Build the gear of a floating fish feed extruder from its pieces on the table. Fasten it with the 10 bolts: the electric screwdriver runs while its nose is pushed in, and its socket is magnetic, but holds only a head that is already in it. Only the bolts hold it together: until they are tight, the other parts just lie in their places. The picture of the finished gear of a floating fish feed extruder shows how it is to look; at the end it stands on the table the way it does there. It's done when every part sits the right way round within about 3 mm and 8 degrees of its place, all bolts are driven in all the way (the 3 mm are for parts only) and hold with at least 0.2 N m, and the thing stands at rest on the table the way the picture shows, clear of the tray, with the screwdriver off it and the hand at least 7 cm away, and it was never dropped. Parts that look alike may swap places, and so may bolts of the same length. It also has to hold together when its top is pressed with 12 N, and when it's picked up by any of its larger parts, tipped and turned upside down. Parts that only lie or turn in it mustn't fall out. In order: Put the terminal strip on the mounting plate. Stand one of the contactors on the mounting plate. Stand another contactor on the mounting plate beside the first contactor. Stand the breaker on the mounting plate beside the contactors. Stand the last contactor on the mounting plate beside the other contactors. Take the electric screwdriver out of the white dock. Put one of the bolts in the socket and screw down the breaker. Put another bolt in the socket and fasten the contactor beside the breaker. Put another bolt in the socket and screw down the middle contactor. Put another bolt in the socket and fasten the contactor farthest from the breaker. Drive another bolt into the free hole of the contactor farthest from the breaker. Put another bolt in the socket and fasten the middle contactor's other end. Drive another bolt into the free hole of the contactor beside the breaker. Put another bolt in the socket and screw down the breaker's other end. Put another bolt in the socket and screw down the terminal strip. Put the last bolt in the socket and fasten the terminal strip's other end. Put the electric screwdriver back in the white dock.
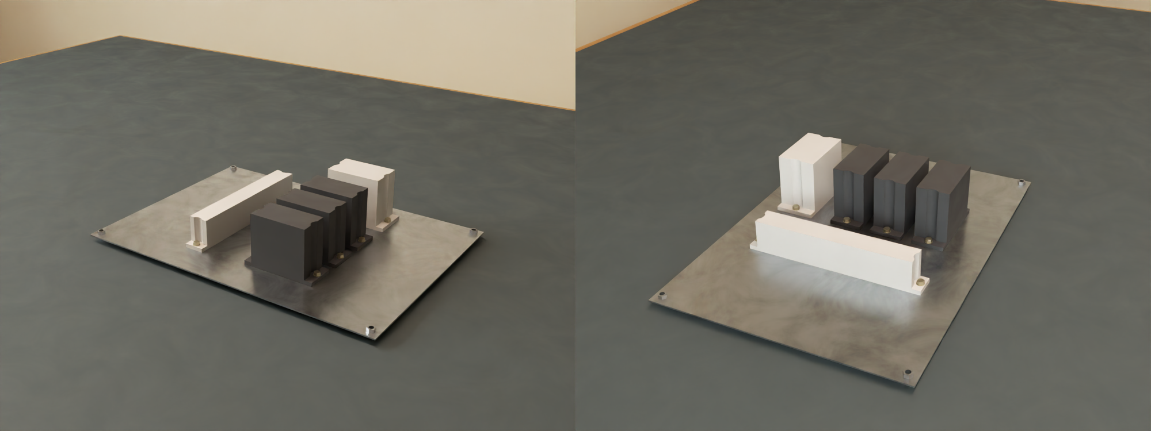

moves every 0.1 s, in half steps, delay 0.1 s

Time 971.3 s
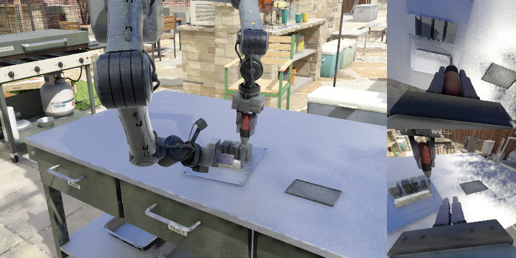C522 R524622492577538551561480423009e468540408 L540617531494600504590507456034e546508591

L500506500
hold
hold
hold
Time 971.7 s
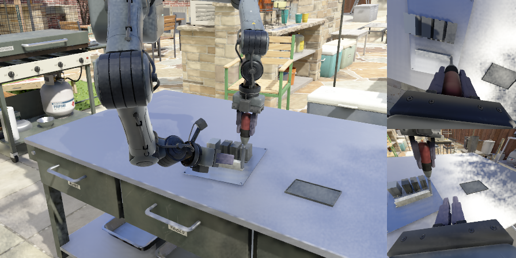C522 R524622492577538551561480423009e468540407 L540617531494600504590507456034e546509591

hold
L502506501
hold
L500506500
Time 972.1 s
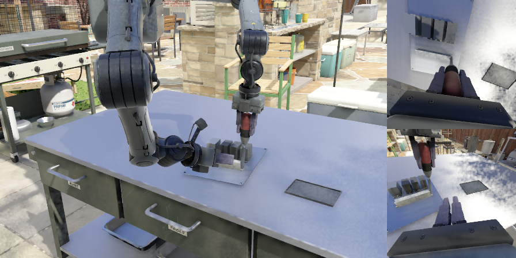C522 R524622492577538551561480423009e468540408 L540617531494600504590507456034e546509591

hold
hold
L502506501
hold
